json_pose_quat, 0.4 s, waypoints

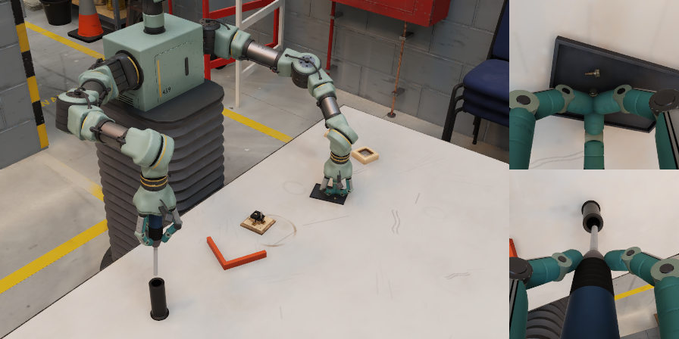R 543 -521 259, -3 -5 -100, -82 -58 5, 24, tips 0 -21 145, 16 10 144, -18 10 145. L 605 207 5, -8 11 -99, -43 -90 -7, 0, tips 0 7 133, 6 -5 133, -6 -4 133. Base. Camera 1404 -1256 1204, -51 65 -56, 78 62 2
{"right": {"position": [0.543, -0.521, 0.259], "rotation": [0.029, 0.888, -0.460, -0.002], "gripper": 0.024, "thumb": [0.000, -0.021, 0.145], "index": [0.016, 0.010, 0.144], "middle": [-0.018, 0.010, 0.145]}, "left": {"position": [0.605, 0.207, 0.005], "rotation": [0.047, -0.973, 0.218, 0.052], "gripper": 0.000, "thumb": [0.000, 0.007, 0.133], "index": [0.006, -0.005, 0.133], "middle": [-0.006, -0.004, 0.133]}, "base": [0.000, 0.000, 0.000]}

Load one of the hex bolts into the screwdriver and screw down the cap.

{"right": {"position": [0.543, -0.520, 0.260], "gripper": 0.009, "thumb": [-0.002, -0.003, 0.136], "index": [-0.003, 0.000, 0.133], "middle": [0.008, -0.007, 0.128]}, "left": {"position": [0.605, 0.207, 0.023], "thumb": [0.000, 0.002, 0.130], "index": [0.000, 0.000, 0.129], "middle": [0.000, 0.000, 0.129]}}
